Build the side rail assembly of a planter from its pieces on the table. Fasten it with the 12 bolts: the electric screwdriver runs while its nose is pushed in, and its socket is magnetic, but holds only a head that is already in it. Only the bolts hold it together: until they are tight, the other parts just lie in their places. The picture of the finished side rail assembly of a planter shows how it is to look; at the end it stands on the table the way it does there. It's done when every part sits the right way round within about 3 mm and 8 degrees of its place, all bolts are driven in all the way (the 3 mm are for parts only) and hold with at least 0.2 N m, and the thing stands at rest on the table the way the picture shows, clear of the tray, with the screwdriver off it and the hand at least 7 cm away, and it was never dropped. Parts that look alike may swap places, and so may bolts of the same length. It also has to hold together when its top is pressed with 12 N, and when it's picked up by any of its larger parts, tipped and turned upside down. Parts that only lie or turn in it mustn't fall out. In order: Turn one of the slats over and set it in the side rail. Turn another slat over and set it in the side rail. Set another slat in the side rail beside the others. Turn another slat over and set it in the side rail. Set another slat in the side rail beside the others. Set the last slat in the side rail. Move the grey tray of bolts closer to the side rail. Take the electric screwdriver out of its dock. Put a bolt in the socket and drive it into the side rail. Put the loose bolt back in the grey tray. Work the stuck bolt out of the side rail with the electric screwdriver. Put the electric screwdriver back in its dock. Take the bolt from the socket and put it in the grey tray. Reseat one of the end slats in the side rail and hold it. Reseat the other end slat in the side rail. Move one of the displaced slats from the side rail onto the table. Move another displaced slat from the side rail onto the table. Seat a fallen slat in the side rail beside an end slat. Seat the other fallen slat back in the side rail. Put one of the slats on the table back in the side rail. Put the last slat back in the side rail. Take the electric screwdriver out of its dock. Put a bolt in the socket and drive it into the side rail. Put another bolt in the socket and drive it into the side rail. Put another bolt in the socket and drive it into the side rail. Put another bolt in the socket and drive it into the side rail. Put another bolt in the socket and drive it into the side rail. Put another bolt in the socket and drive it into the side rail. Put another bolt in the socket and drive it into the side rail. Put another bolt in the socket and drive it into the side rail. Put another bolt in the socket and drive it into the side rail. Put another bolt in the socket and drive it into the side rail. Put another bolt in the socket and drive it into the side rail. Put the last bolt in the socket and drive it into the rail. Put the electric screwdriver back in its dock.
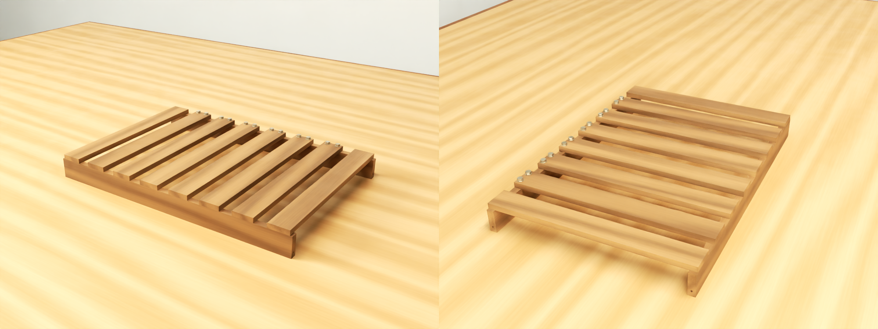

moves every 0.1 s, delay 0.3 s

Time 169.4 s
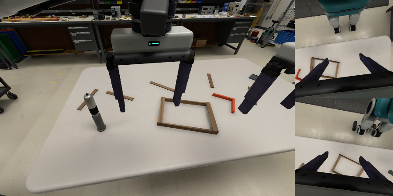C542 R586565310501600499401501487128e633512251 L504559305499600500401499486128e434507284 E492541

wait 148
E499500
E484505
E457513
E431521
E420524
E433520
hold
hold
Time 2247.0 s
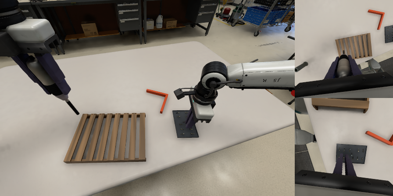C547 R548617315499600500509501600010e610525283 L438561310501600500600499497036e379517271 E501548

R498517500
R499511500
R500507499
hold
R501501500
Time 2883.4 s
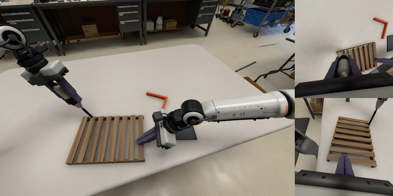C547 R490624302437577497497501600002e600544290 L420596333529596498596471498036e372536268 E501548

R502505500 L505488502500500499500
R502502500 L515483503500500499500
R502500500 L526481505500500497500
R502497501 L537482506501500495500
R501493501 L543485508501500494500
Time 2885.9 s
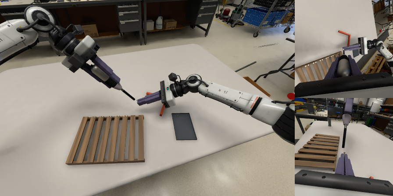C547 R487612346412547501502502600002e594563288 L466578343560580498580440498036e384537283 E501548

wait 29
R499498498
R498496497
R497493496
R496491495
R496491496
R497493498
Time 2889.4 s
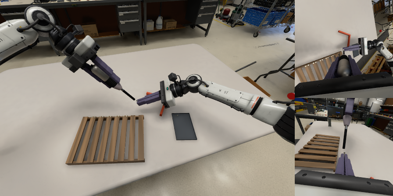C547 R487611345412547502503501600002e594563288 L466578343560580498580440498036e384537283 E501548

R498496500
R498497500
R497498499500500500500
R497498499500500499500
R498498500500500496500
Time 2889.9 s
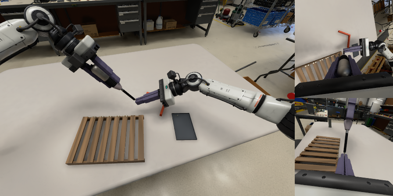C547 R486608344412547502503502600002e595561288 L466578343560580498580440498036e384537283 E501548

R499498500500499492500e496480510
R499498499500499489500
R499498499499500488500
R500498499499500487500
R501497499500500488500
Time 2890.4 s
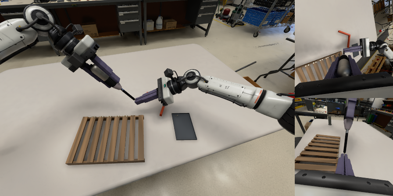C547 R485607344416554501502501600002e594556291 L466578343560580498580440498036e384537283 E501548

R500497500500500493500
hold
hold
hold
R499498499
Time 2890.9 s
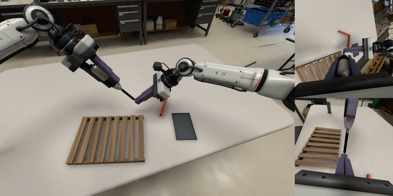C547 R486607344429571501503502600002e590544296 L466578343559580498580441498036e384537284 E501548

hold
hold
L502501500501500499500
R499499500 L502501500505506499500
R500500500 L501501500511514499500
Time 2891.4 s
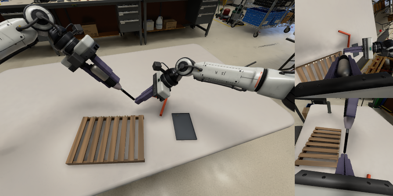C547 R486607344429571501503502600002e590544296 L466578343559580498580441498036e384537284 E501548

L501501500514519499500
L501501500516521499500
L501500500517522499500
L501500500518524499500
L501500500518525500500
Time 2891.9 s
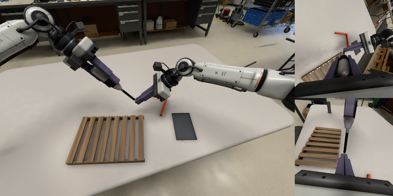C547 R486607344429571501503502600002e590544296 L465578343560580498576442471036e384538283 E501548

L501500500518525500500
R500499499 L500500500518525499500
L500500501517524499500e500501500
L500500501513518499500
L500499501509511500500
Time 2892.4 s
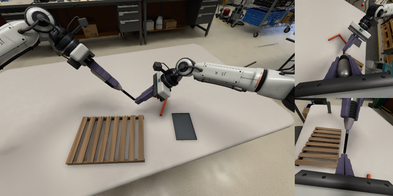C547 R486607344429571501503502600001e590544296 L465579343559581498551460424036e384540284 E501548

R499498500 L500499500502501500500
L500500500495492500500
R500499500 L500500500495492500500
L501499500498496500500
hold
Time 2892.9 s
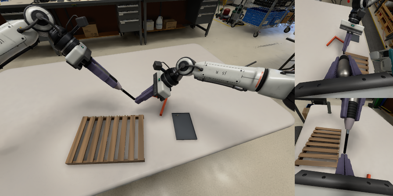C547 R486606344429571501503502600001e590544296 L465578343559581497534472410036e385540284 E501548

L500500500
L500500500
hold
hold
hold
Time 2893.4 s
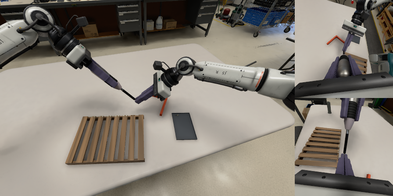C547 R486606344429571501503502600001e590544296 L465578343559580498539469413036e384540284 E501548

hold
hold
hold
hold
hold
R499499500
R499500500500500500524
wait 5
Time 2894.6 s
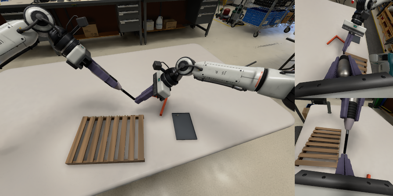C547 R486606344429571501503502600001e590543296 L465578343559581498539469413036e384540283 E501548

R502500500
R505500499
R509499499499501500475 L500499500499499501500
R514499499496504499500 L501499499498497502500
R518500500492509497500 L503500497496494505500
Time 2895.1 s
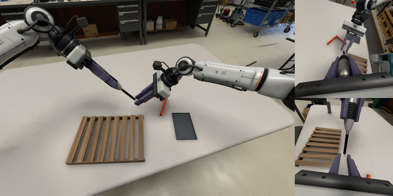C547 R486606344429570501503502600025e590544296 L465579343559580498539469413036e384540283 E501548

R519502499486515495500 L506503495493490508500
R518505498482519493500 L509504494491485511500
R517506499481522492500e500481501 L510504493490481513500
R517506500481525492500 L510504492490479515500
R516506500481526492500 L511504492491477515500
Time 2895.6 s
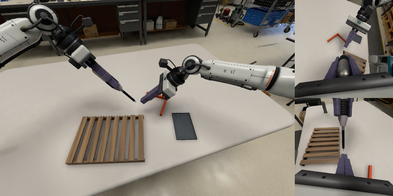C547 R493606343431573502513510599000e594541294 L466579342555584498547467418036e386538285 E501548

R516507499481526492500 L511505492492476515500
R516505500482527492500 L511504493493476515500
R516505499483528492500 L511504493494476515500
R516505499484528492500e495482501 L511504493496477514500
R516506499485528492500 L510504494498479513500
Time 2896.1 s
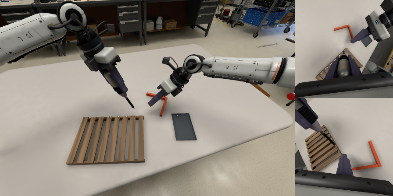C548 R504613341445583502561539569000e595535294 L474586337529596498584474453036e396534293 E501548

R516506499486529492500 L508505495499484510500
R516505499487529492500 L505505496499489506500
R516506499488529492500 L502505498500494503500
R516506499489530492500 L500504499500498501500
R517506498490531492500 L500502500
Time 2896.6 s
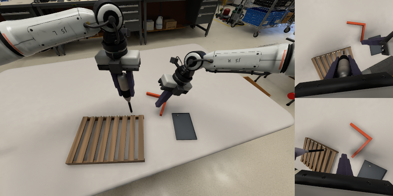C547 R512612341459591502590541514000e591524295 L478586334504600498600496492036e410526300 E501548

R516505499491531492500
R516505499491531491500e493493502
R517505499492531491500 L500499499500499500500
R517505500494531492500e497500501
R516505500495532492500e501506500 L500499500
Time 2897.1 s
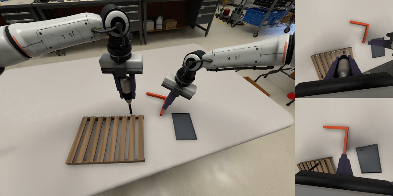C547 R520616340474596502586524455000e588517296 L479588334502600498600498497036e412527301 E501548

R516505499495532492500
R516505499496531492500e497503502
R514505499498529492500
R513504499499525493500e497500501
R509502500499518495500
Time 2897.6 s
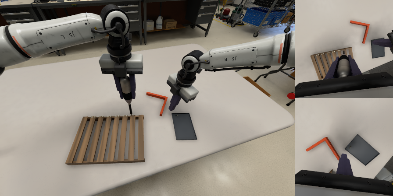C547 R528618340490600501546505412000e586517296 L479588334502600498600498498036e412527301 E501548

R505501500499511498500
R502501500500505499500
hold
hold
hold
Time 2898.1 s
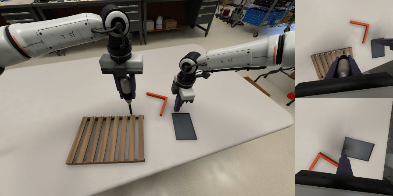C547 R534620341501600500508500400000e584517297 L479588334502600498600498498036e412527301 E501548

hold
hold
hold
hold
hold
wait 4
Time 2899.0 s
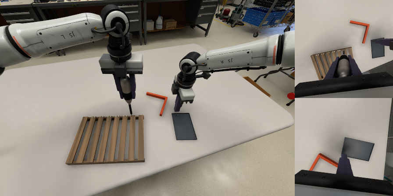C547 R534620341501600500507500400000e584517297 L479588334502600498600498498036e412527301 E501548

hold
hold
hold
hold
hold
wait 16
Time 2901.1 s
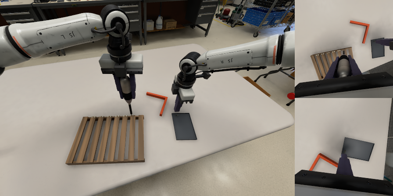C547 R534620341501600500507500400000e584517297 L479588334502600498600498498036e412527301 E501548

hold
hold
hold
hold
hold
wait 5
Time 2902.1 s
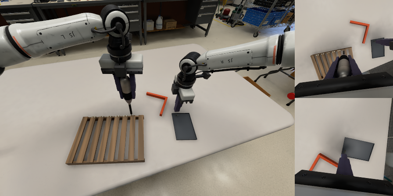C547 R534620341501600500507500400000e584517297 L479588334502600498600498498036e412527301 E501548

hold
hold
hold
hold
hold
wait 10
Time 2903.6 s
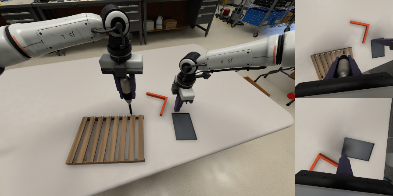C547 R534620341501600500507500400000e584517297 L479588334502600498600498498036e412527301 E501548

hold
hold
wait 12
R500501500 L500499500
R501504500 L500501501
R503509500 L500503502
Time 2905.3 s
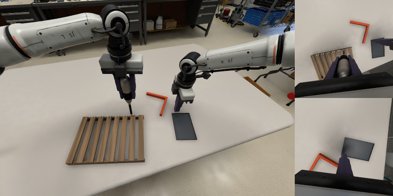C547 R534620341501600500507500400000e584517297 L479588334502600498600498498036e412527301 E501548

R505515501500499500500e505514501 L500505502
R506517502 L500506501
R505516501 L499506501
R504512500 L499505500
R502508500
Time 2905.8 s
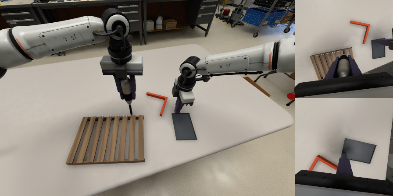C547 R535626341501600500508500400000e585521298 L479591335502600498600498498036e412527301 E501548

R501505500 L500501499
R500503500
R500502499
R501502498
R502502496
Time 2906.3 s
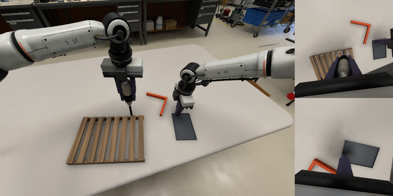C547 R537631342501600500508500400000e585525298 L479593335502600499600498498036e412529301 E501548

R503501493
R504502491
R504502491
R504502492 L500501500
R504502494
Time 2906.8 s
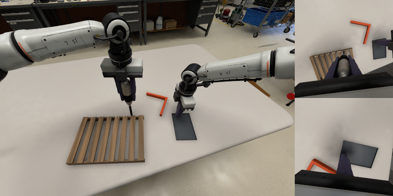C547 R538631340501600501508500400000e587524298 L479593335502600499600498498036e412529301 E501548

R503501496
R501499498
R499495499500499500514
R495489500500498500510
R491485500500497500500
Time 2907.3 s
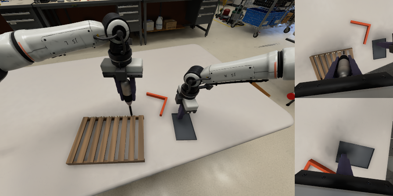C547 R539631337501600500508500400000e589523297 L479593335502600499600498498036e412529301 E501548

R488484500500496500500
R489486501500496500500
R492490500500497500500
R495494500499498500500
hold
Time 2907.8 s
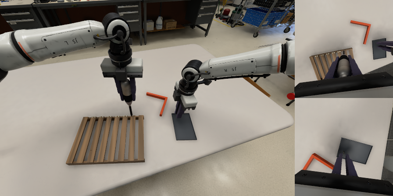C547 R535624336501600501513501401010e588520296 L479593335502600499600498498036e412529301 E501548

R499500500500500500500
hold
hold
hold
hold
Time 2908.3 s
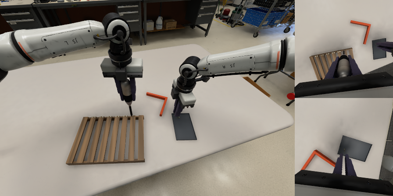C547 R533622336501600500515500401010e587519297 L479593335502600499600498498036e412529301 E501548

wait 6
L500499500
L500496500
L500495500
hold
L500500500
L500504500
L500504500
hold
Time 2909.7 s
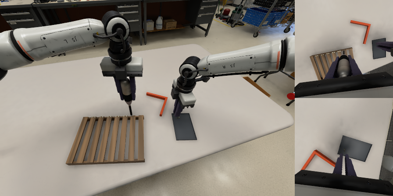C547 R533622336501600500515500401010e587519297 L478592335502600498600498498036e412528301 E501548

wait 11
L500499500
L500496500
L500495501
hold
L500500500
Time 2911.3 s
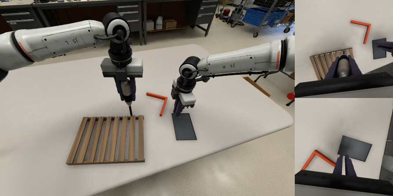C547 R533622336501600500515500401010e587519297 L478593335502600498600498498036e412529301 E501548

L500505500
hold
hold
hold
L500499500
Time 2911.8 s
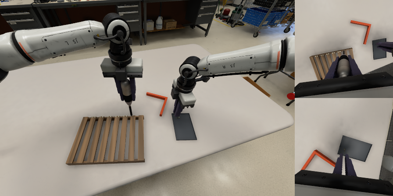C547 R533622336501600500515500401010e587519297 L478593335501600498600498498036e412529301 E501548

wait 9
L501500500
L501502500
L501502499
L500501499
L500500500
L500501500
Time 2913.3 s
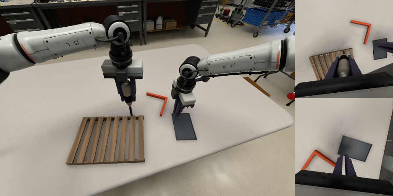C547 R533622336501600500515500401010e587519297 L479594335502600498600498498036e412529301 E501548

hold
hold
hold
hold
hold
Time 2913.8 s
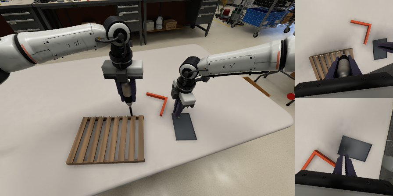C547 R533622336501600500515500401010e587519297 L479594335502600498600498498036e412530301 E501548

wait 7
L500500500
L500498500
L500497500
L500496500
L500497500
L500500500
L500502499
L500502499
hold
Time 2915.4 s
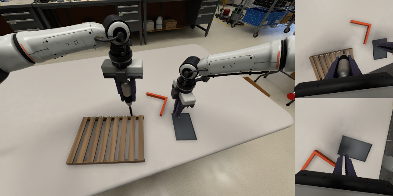C547 R533622336501600500515500401010e587519297 L479594335502600498600498498036e412529301 E501548

L500501500
hold
hold
hold
hold
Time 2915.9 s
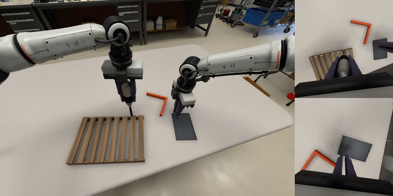C547 R533622336501600500515500401010e587519297 L479594335502600498600498498036e412530301 E501548

hold
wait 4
L500498500
L500496500
hold
L500496500
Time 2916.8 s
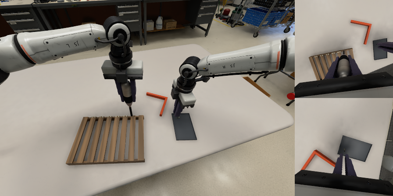C547 R533622336501600500515500401010e587519297 L479594335501600499600498498036e412530301 E501548

L500499500
L500502500
hold
hold
L499500500
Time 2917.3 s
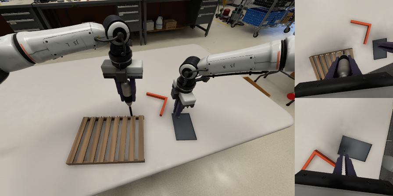C547 R533622336501600500515500401010e587519297 L478594335502600498600498498036e412529301 E501548

hold
hold
hold
hold
hold
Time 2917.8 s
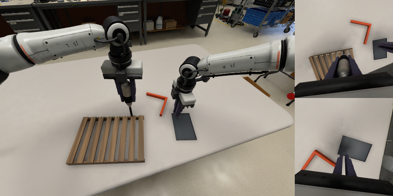C547 R533622336501600500515500401010e587519297 L478595335502600498600498498036e411530301 E501548

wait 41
R501501500500498500503
R502504500500494500500
R503509499500488500500
R504514498500482500500
R504516498500481500500
R503515499500486500496
R501512499500492500500
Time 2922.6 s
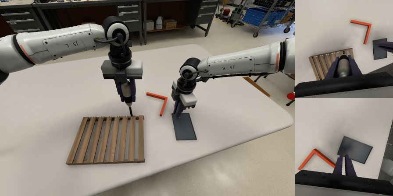C547 R534624336501600500525500403011e587520297 L478595335502600498600498498036e411530301 E501548

R500509500
R500507500500499500505
R500505501
R500503501501500500492
hold
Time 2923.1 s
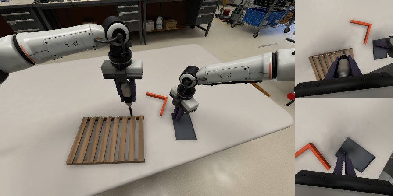C547 R535631335501600500545500411009e587525297 L478594335502600498600498498036e411530301 E501548

hold
hold
hold
hold
hold
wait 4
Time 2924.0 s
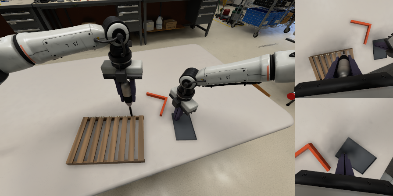C547 R535632335501600501546501411002e587526297 L478595335502600498600498498036e411530301 E501548

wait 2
R500500499
R500496499 L500502499
R499491499500499500500 L500504499
R496487498500494502500 L500505499
R493486495500488503500 L500505500
R489488492500481505500
R485491489500475506500
R482494488501471507500 L500504499
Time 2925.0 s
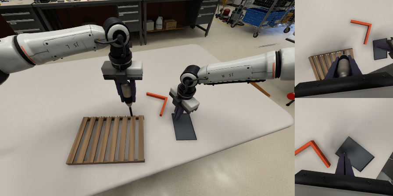C547 R534628334499600501551501414002e589524297 L478595335502600499600498498036e411530301 E501548

R480495487503470508500
R480495486504469508500
R481496486504469508500
R481496486505469508500
R481497486507469508500
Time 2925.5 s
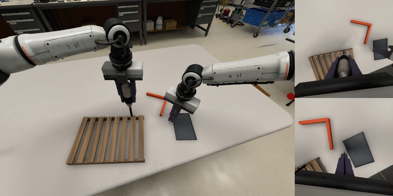C547 R526624327486599501586512450002e593524295 L479595335502600499600498498036e412530301 E501548

R480497486508469509500
R481497486508470509500
R481496486509470509500e505504497
R481496485510470508500 L500504499
R482496485511471508500
